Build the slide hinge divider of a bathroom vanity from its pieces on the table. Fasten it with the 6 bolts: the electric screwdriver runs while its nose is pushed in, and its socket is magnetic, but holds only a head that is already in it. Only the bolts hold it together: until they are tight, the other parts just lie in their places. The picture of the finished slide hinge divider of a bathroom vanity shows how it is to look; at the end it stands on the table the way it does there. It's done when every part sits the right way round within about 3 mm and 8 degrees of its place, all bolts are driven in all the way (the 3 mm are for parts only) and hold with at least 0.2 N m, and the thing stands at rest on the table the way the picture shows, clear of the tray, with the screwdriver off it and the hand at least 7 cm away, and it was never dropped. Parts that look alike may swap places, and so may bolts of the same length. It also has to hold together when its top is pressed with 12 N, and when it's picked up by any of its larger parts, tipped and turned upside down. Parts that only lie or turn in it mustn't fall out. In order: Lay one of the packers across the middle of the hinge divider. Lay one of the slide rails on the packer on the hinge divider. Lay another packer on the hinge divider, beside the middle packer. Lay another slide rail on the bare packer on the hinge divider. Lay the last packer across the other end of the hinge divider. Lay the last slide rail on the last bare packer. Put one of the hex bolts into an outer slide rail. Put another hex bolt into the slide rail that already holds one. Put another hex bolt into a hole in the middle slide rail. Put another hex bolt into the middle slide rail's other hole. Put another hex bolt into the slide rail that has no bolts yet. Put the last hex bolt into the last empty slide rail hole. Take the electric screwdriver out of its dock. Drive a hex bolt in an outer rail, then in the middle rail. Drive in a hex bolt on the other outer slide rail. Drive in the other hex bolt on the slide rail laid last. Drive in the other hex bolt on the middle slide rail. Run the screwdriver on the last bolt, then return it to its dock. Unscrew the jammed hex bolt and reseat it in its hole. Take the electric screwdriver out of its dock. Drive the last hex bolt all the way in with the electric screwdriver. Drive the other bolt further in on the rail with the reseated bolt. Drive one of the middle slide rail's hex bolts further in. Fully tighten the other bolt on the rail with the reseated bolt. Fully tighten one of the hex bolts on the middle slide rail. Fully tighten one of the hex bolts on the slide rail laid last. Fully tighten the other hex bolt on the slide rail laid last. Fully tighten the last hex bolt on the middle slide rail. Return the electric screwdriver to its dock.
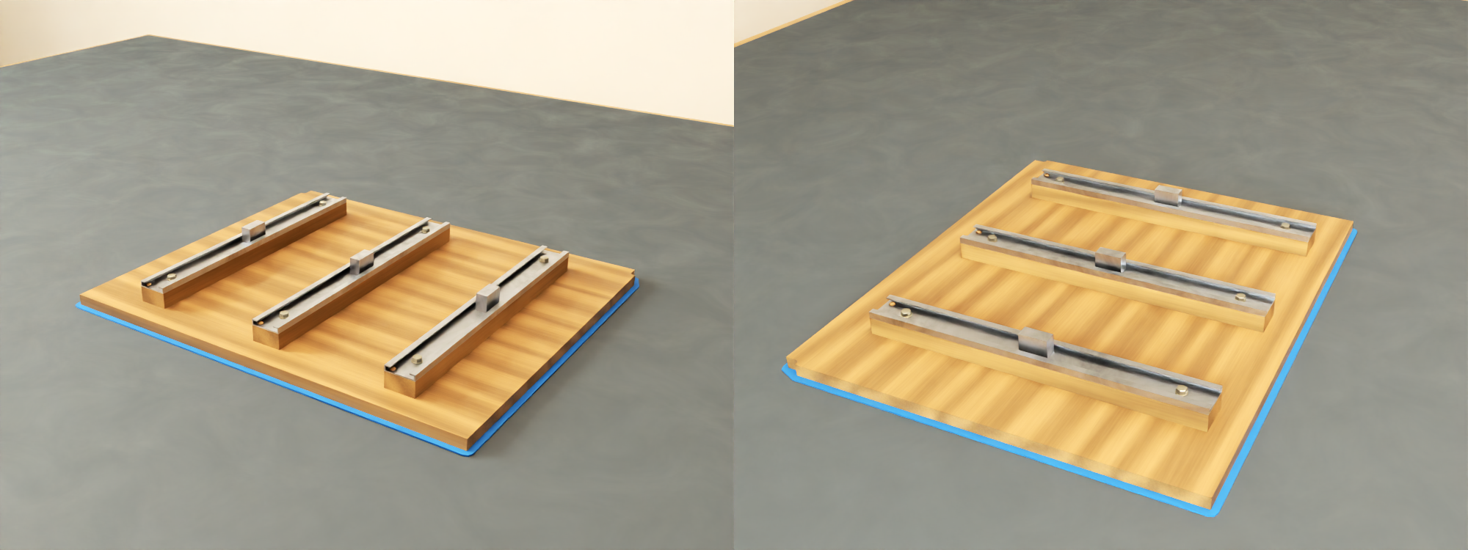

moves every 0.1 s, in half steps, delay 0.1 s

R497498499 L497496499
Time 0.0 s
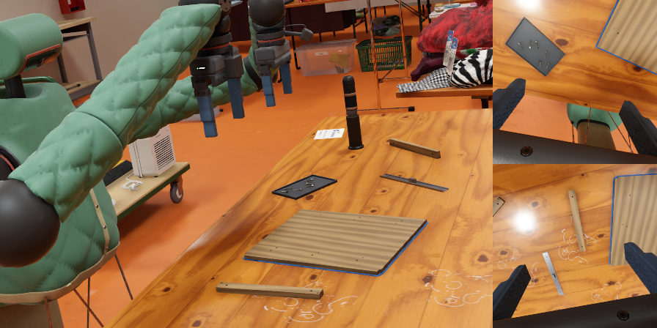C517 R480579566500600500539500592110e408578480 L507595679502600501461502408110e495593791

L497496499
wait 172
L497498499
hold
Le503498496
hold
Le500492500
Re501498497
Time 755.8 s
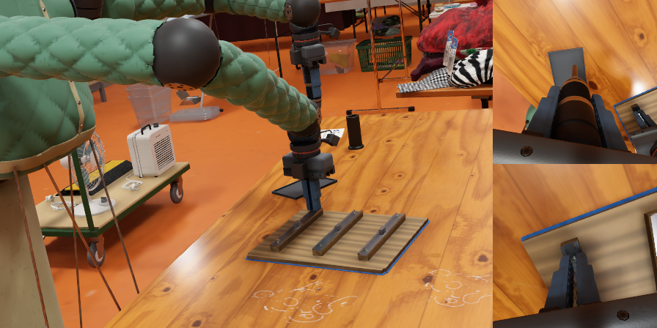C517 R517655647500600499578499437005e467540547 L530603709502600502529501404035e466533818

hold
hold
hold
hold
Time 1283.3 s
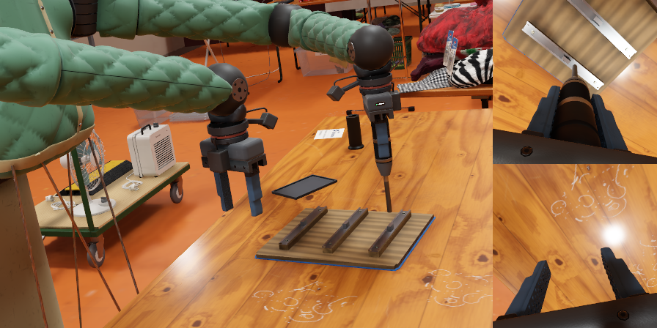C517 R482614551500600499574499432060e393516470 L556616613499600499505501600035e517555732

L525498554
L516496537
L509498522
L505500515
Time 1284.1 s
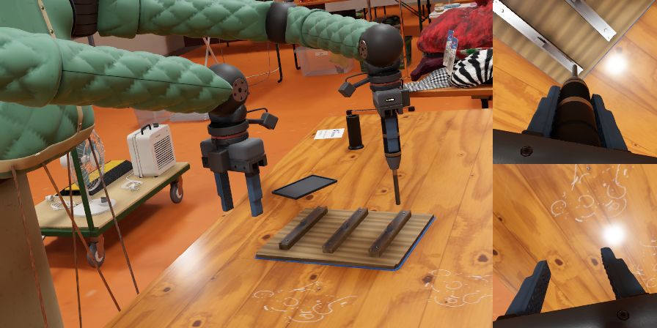C517 R482615551500600499574499432060e393516470 L563619625499600500505500600035e515555743

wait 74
L500496500
L503500501
L505502502
L505504502
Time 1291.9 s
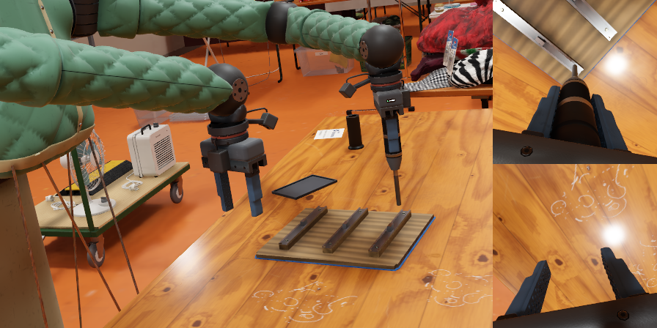C517 R482615551500600499574499432060e393516470 L563619625499600500505500600035e515555742

L505504502
L504504500
L504504500
L502504499
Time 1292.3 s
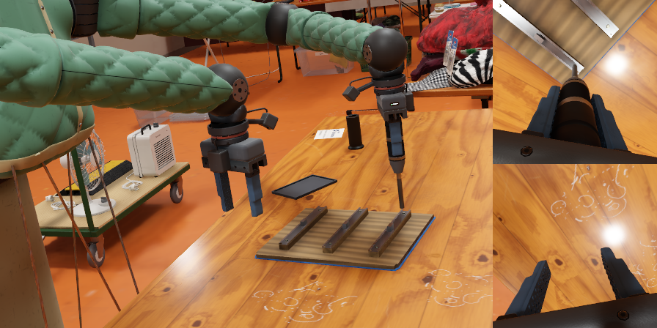C517 R482615551500600499574499432060e393516470 L565621625499600500505500600035e515556741

L498506501
L496506502
L496504502
L498502501
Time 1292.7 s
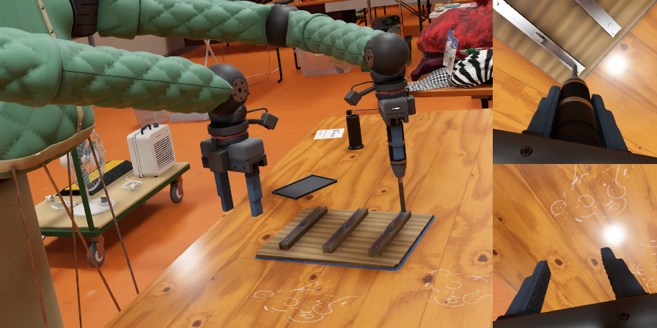C517 R482615551500600499574499432060e393516470 L565624625499600500505500600035e515557741

L498502501
L498504501
L498502501
L498504501
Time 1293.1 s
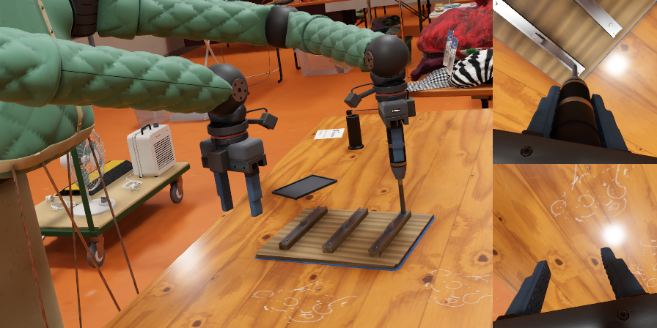C517 R482615551500600499574499432060e393516470 L565624625499600500505500600035e515557741

L498504501
L498506501
hold
hold
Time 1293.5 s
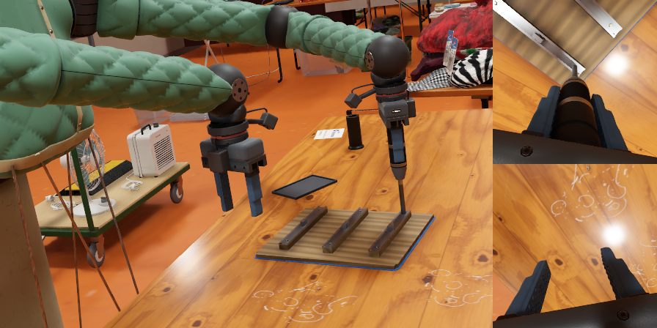C517 R482615551500600499574499432060e393516470 L565625625499600500505500600035e515557741

hold
L496504502
hold
hold
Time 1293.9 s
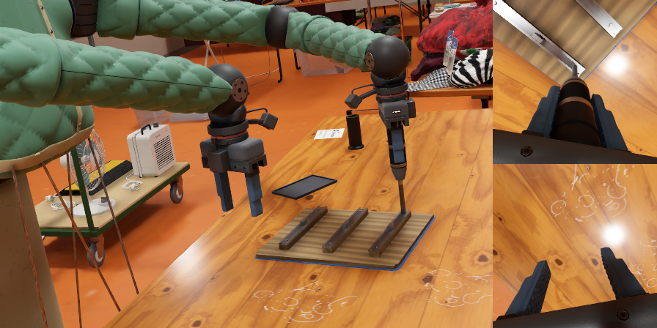C517 R482615551500600499574499432060e393516470 L565625625499600500505500600035e515557741

hold
L498504501
hold
hold
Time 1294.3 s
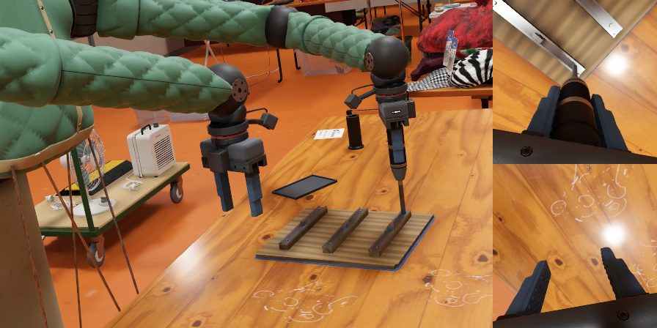C517 R482615551500600499574499432060e393516470 L565625625499600500504500600035e515558741

hold
L498504501
L498506501
hold
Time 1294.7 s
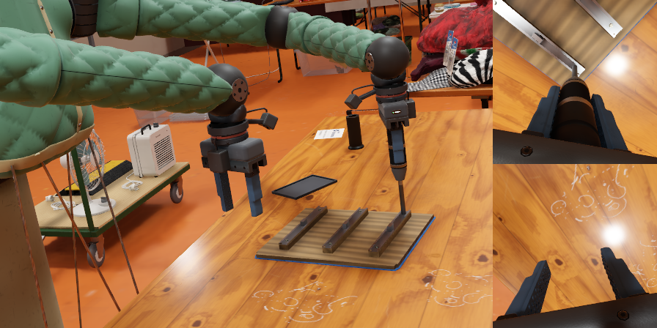C517 R482615551500600499574499432060e393516470 L565625625498600500505500600035e515558741

hold
hold
hold
L498506501
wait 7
L498500501
L498486501
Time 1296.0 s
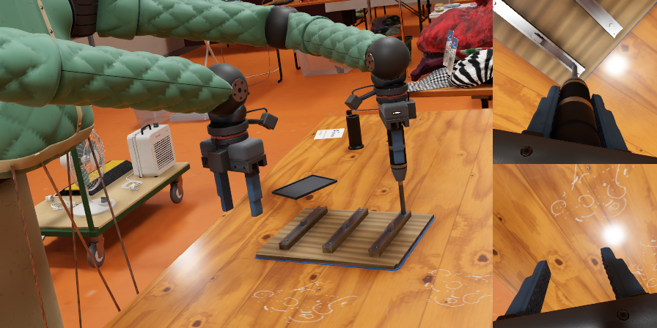C517 R482615551500600499574499432060e393516470 L565625625498600500505500600035e515558740

L491470505
L477452512e501482511
L455446523
L432466535
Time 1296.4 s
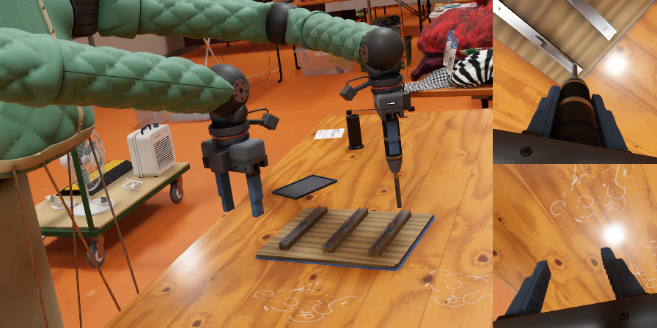C517 R482615551500600499574499432060e393516470 L560618627499600500505500600035e514554746

L419490539
L425496538
L441498530
L455500523e493502517
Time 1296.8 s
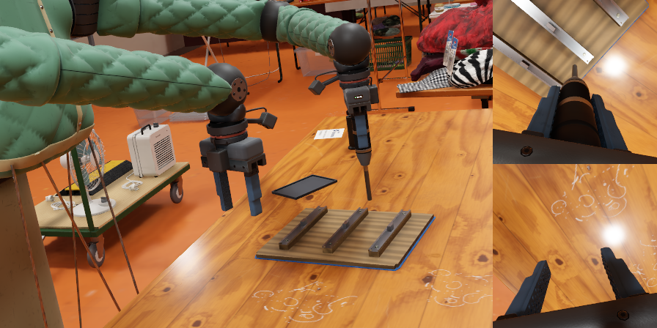C517 R482614551500600499574499432060e393516470 L547616634499600499505501600035e511554754

L468502516
L480498510
L488500508
L494502505
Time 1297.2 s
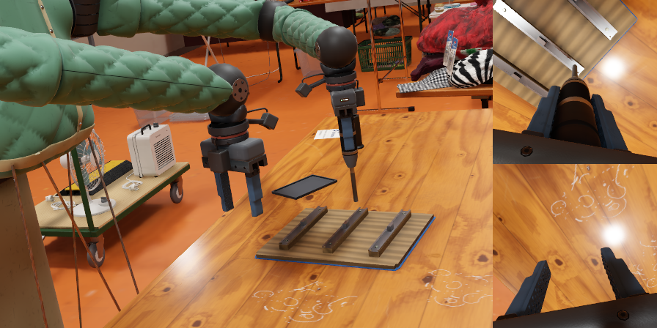C517 R482615551500600499574499432060e393516470 L541618637499600500505500600035e509554759

L496504502
hold
hold
hold
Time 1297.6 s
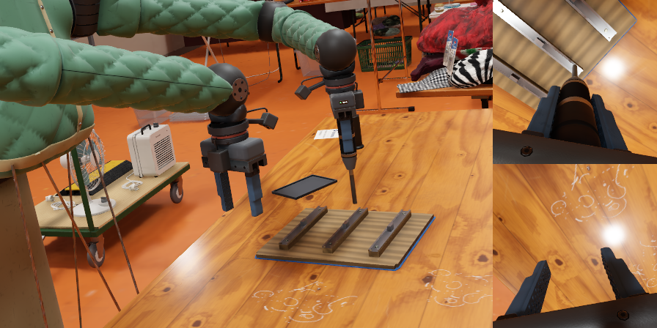C517 R482615551500600499574499432060e393516470 L541619637499600500505500600035e509555759

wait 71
L498496501
L503500501
L504502500
L504504500
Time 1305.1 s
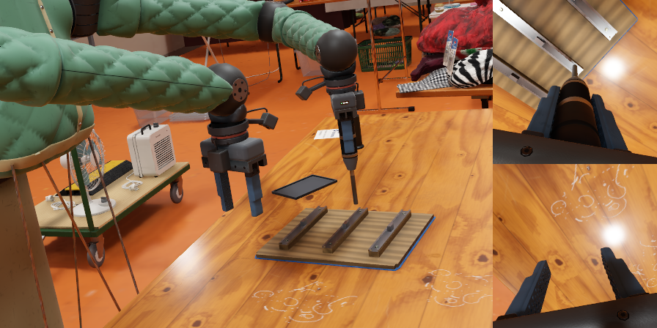C517 R482615551500600499574499432060e393516470 L541620637499600500505500600035e509555759

L504504500
L504504500
L503504501
L500506500
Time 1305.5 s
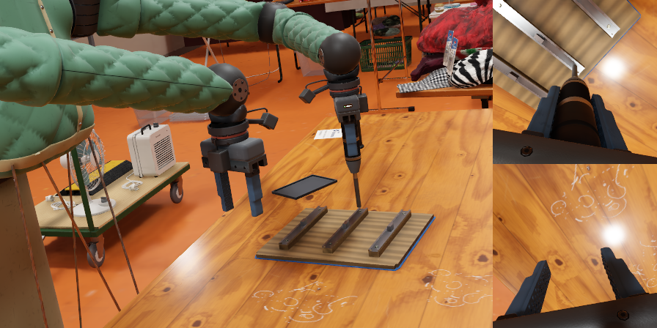C517 R482615551500600499574499432060e393516470 L543622637499600500505501600035e509556759

L498506501
L496506502
L496506502
L498502501
